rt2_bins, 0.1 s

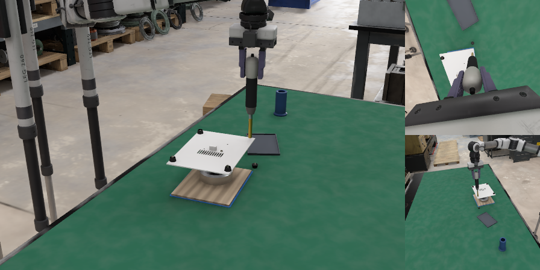R 850 -68 286, 0 0 -100, 98 18 0, 34. Base. Camera 1331 -1240 670, -43 81 -40, 88 47 -1

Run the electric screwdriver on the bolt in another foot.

0 128 128 127 128 128 128 254 128 128 128
